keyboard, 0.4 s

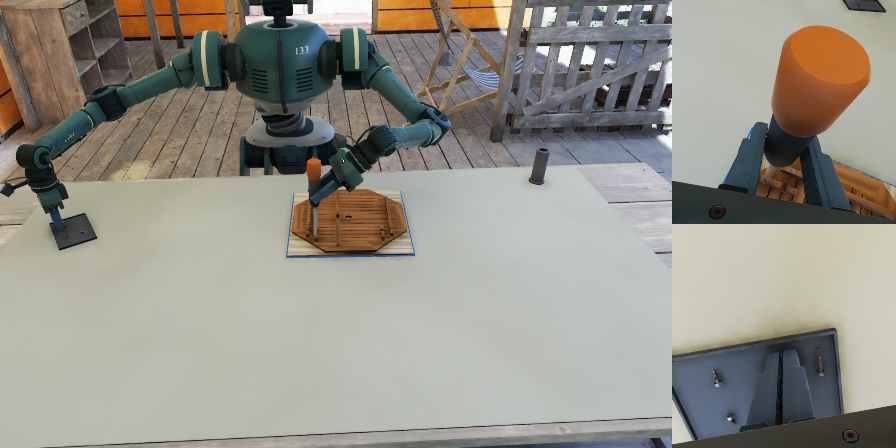R -773 778 1180, 0 100 0, -60 0 80, 2. L -60 639 1095, -79 59 -17, -22 -1 98, 29. Base. Camera 793, -1 55 83, 100 1 0

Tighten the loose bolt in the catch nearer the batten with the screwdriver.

R> x2 L> d1 w1 x29
